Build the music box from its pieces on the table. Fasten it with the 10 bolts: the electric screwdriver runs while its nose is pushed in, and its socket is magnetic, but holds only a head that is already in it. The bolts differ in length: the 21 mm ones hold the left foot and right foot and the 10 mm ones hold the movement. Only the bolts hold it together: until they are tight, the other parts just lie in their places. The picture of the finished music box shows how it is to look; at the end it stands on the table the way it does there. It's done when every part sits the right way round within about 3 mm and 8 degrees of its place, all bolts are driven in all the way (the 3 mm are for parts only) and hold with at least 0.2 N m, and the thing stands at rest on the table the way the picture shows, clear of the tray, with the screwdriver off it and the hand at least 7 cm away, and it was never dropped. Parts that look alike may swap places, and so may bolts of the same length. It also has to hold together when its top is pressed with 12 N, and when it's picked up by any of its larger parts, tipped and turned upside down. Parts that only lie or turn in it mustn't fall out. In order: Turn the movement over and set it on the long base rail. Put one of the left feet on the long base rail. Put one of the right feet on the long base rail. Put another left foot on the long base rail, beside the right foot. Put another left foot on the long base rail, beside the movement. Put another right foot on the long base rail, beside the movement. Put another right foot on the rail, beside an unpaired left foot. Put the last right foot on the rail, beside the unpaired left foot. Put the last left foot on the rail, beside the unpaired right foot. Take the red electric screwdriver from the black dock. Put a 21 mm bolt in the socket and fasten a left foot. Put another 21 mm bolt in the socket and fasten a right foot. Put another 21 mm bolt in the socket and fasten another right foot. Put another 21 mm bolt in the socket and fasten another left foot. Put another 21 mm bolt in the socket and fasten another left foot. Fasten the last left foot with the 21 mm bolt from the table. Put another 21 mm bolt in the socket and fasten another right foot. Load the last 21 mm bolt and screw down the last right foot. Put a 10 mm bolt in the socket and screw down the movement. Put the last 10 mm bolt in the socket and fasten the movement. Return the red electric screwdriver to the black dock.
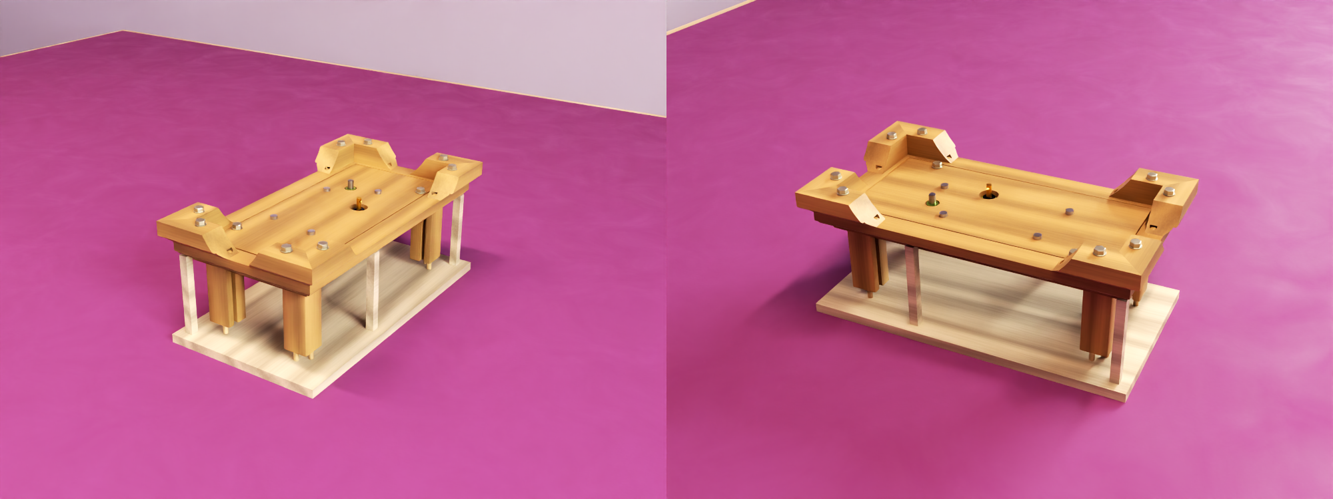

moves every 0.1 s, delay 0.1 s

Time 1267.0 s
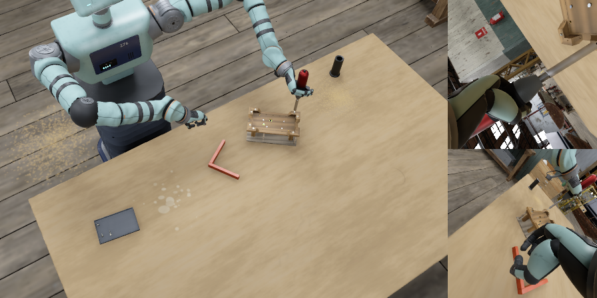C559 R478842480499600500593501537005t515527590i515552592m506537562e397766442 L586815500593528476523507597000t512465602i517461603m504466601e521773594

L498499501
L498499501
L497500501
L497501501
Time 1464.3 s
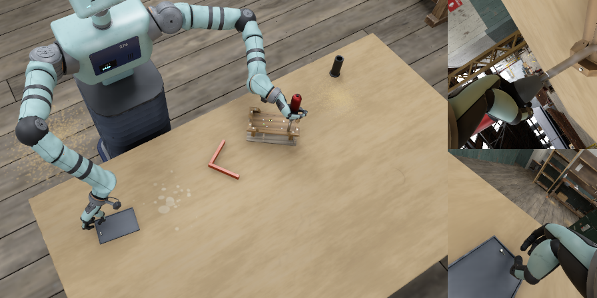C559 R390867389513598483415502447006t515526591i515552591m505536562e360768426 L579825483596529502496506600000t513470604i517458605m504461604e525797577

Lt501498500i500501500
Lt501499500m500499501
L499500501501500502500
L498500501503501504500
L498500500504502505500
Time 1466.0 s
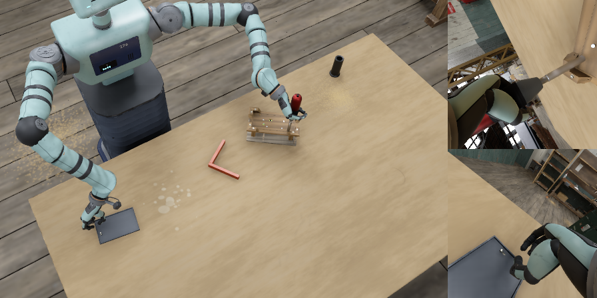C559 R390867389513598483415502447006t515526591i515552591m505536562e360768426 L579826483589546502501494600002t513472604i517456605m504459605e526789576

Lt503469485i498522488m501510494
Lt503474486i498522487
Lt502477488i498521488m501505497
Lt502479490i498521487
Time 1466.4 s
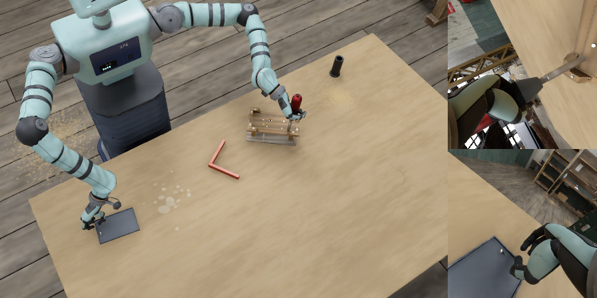C559 R390867389513598483415502447006t515526591i515552591m505536562e360768426 L579826483589546502501494600000t513463601i517458604m504465601e526789576

Lt502480490
hold
Li498521488
hold
hold
Lt502480490
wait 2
Li498522487
hold
L498498502
L496498503500500499500t502480491
L492497506497500494500
L488496509494500490500
L485497510492500489500
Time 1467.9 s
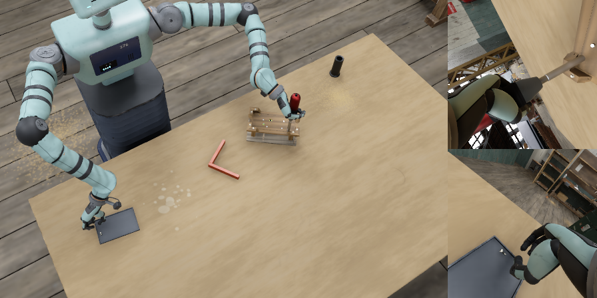C559 R390867389513598483415502447006t515526591i515552591m505536562e360768426 L578826484591543501501496600000t513464601i517458604m504466601e526789578

L484498510492500488500
L485499510493500488500
L485500509493500488500
L485501509492500488500
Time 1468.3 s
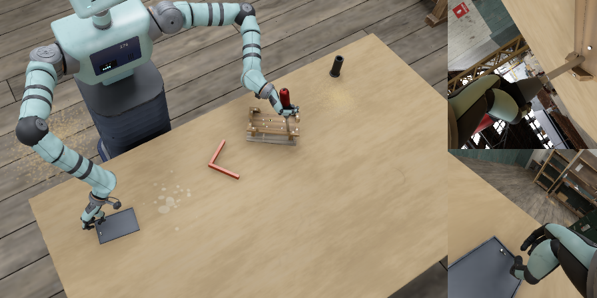C559 R390867389513598483415502447006t515526591i515552591m505536562e360768426 L572825488597526497501509600000t513464601i517458604m504466601e524796584

L487501509493501490500
L492498506497500494500
L496496502
L497495501
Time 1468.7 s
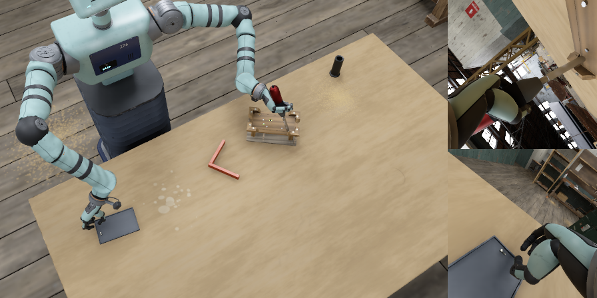C559 R390867389513598483415502447006t515526591i515552591m505536562e360768426 L567825491599512495503518598000t513464601i517459604m504466601e521802587

L496494501t502480491e501494499
L495493501
L494493502
hold
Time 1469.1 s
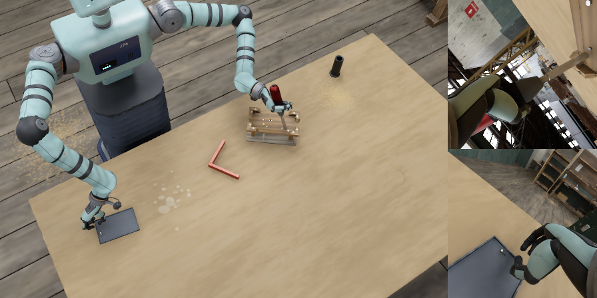C559 R390867389513598483415501447006t515526591i515552591m505536562e360768427 L566823491599511495503518598000t513464601i518459604m504466601e521800587

L498497500
hold
hold
Lt501480491
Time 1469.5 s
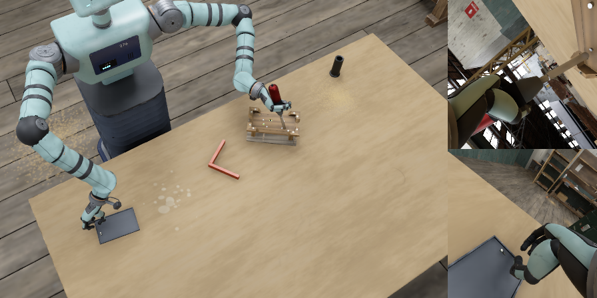C559 R390867389513598483415501447006t515526591i515552591m505536562e360768427 L566823491599511495503518598000t513464601i518459604m504466601e521800587

hold
hold
Li498522487
Li498522486
hold
hold
hold
hold
hold
hold
hold
hold
hold
hold
Lt502481491
hold
hold
hold
hold
Li498522486
hold
hold
hold
hold
hold
hold
hold
Lt501481492
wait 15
Li498522486
L497493501
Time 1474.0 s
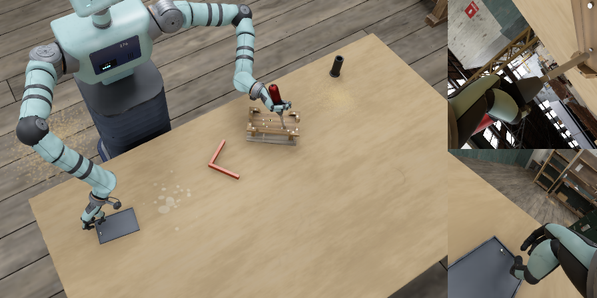C559 R390867389513598483415501447006t515526591i515552591m505536562e360768427 L566823491599511495503518598000t512464602i517460603m504466601e521800588

L494487502
L494487502
hold
hold
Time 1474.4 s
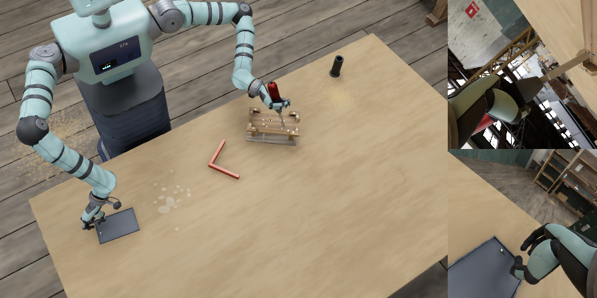C559 R390867389513598483415502447006t515526591i515552591m505536562e360768427 L564820492599511495503518598000t512464602i517460603m504466601e521798588

hold
hold
hold
hold
hold
hold
hold
Lt502481492
hold
hold
hold
hold
hold
hold
hold
hold
Li498523485
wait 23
R499499500
R502503496500501500500 L495497495499502503500t501482492
R506508491500502500500 L491497487497504506500
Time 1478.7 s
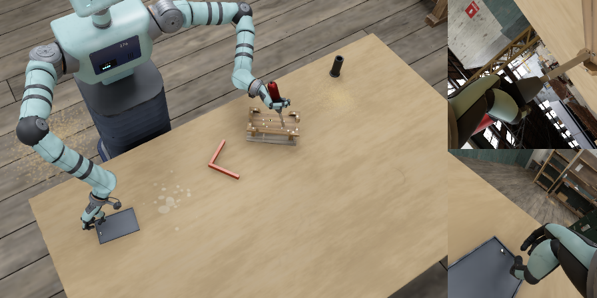C559 R391867389513598483415501447006t515526591i515552591m505536562e360768427 L564820491599512495503518598000t512465602i517460603m504466601e521798588

R507510490 L487497479495505509500
R505508492499501500500 L484498472494507512500
R503508496 L483498472493509513500
R501508498t500501499i500499500 L483498474493510514500e503503486
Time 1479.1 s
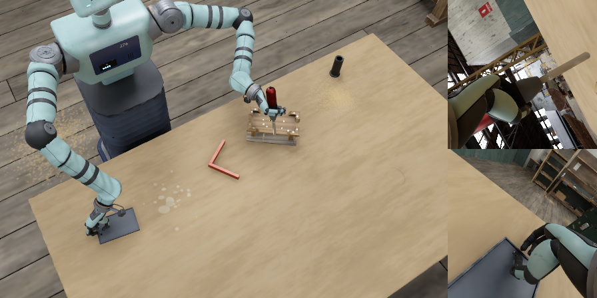C559 R394872385511598482414501449006t515526591i515552591m505536562e364773427 L559820481596525484509526596000t512464601i517460603m504466601e522801584

R500505500t500502499 L484498475493510515500
R500501502t500504498i500497499m500500498 L485499476492510515500
R502500502i500497499m500500497 L486500478492510514500
R504501502 L487501479493510515500
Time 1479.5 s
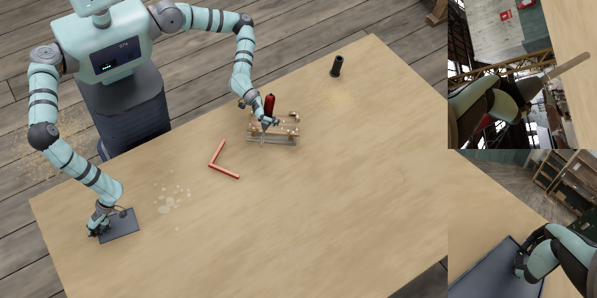C559 R395873385512598482414501449002t515529589i515550591m505536561e366776427 L552822469585542468515540590000t512464601i517460603m504466601e522804578

R504500502t500502500i500498500m500500497 L487500479493510515500e501502488
R503500503m500500497 L487500479493510515500
R503501504t500502500i500498500 L487500479493510514500
R503502504i500498500m500500497 L488500479492510514500
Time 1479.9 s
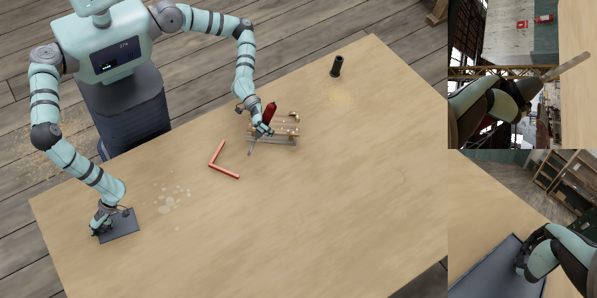C559 R397874385512598481414501449000t515531589i515549590m506536557e367776427 L547824459568554451517553583000t512464601i517460603m504466601e522806574

R502501502t500502500i500498500 L488501479492510515500
Ri500498500m500500498 L488501479493509515500
Rt500501500m500501498 L487502479493509514500
Rt500501500i500498500 L486502479492510514500t502482493
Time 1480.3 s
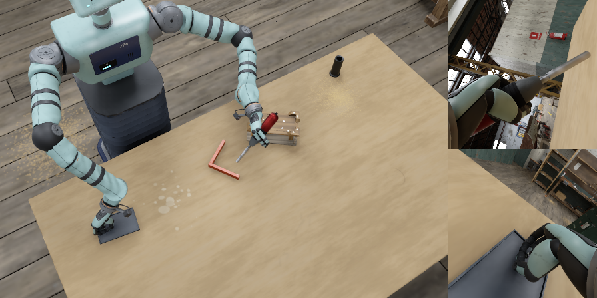C559 R398874386512598482414501449000t515533589i516546590m506536555e368777427 L542826448548561437515565574000t512464601i517460603m504466601e521810568

Rt500502500 L486503478492510515500i498524484
L487505477493510515500
Ri500498500 L487505476493509514500t502481492
L486506475493509514500
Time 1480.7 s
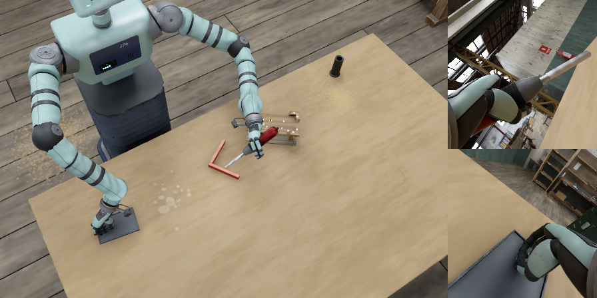C559 R398874386512598482414501449000t515535589i516545590m506537553e368777427 L535829437524560424510576564000t512465602i517460603m504466601e519816560

Rt500502500 L484506473493509514500
L484507471493509513500
R499498501 L486507475495507510500
R499497500i500498499 L488506481497505508500
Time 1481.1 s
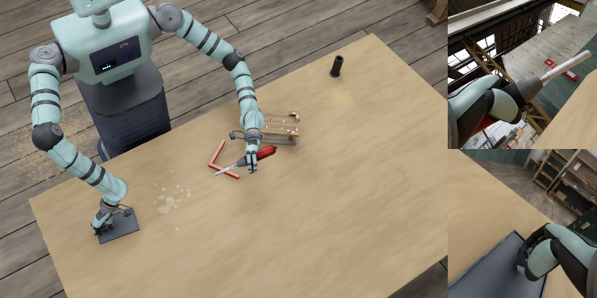C559 R398874386512598482414501449000t515535589i516544590m506537553e368777427 L528833424501554416501584554000t512465602i517460603m504466601e514821547

R499494500 L492503489498503505500
R498491501t501502499
R498489502
R499499501 L499497502500500500500
